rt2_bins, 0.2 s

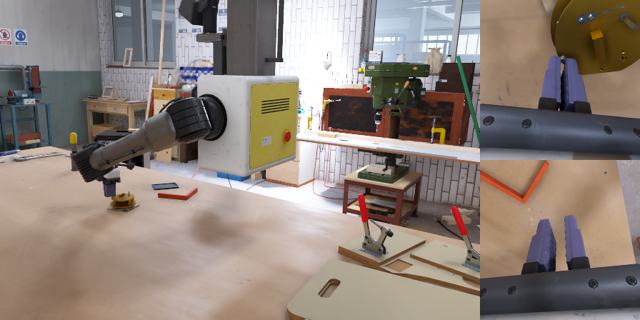R 489 -331 261, -8 3 -100, -35 -94 0, 14. L 612 74 61, 1 0 -100, -96 26 -1, 5. Base. Camera -724 1059 557, 57 -79 -22, -81 -59 1

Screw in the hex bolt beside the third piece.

0 128 128 128 128 128 128 216 130 128 128 128 128 86 239 128 128 128
